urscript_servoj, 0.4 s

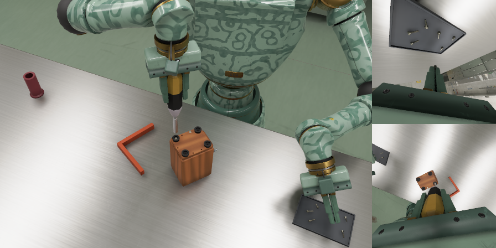R joints 108 34 -71 102 147 -136 98, 496 -138 324, 12 5 -99, 39 -92 0, 33. L joints 49 34 -50 101 36 -105 76, 621 279 75, 66 36 -65, -13 92 38, 2. Torso joints 259. Base. Camera 1066 -32 933, -62 -9 -78, -14 99 0
servoj([1.8876, 0.5889, -1.2312, 1.7872, 2.5623, -2.3699, 1.7092]) # right
rq_move(177) # right
servoj([0.8622, 0.5975, -0.8670, 1.7557, 0.6341, -1.8248, 1.3209]) # left
rq_move(251) # left
set_torso([0.259])
set_base([0.000, 0.000, 0.0000])

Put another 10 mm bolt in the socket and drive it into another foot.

servoj([1.8926, 0.5889, -1.2323, 1.7867, 2.5667, -2.3711, 1.7109]) # right
rq_move(255) # right
servoj([0.8749, 0.7284, -1.1322, 1.9419, 0.3168, -1.6996, 1.0897]) # left
rq_move(255) # left
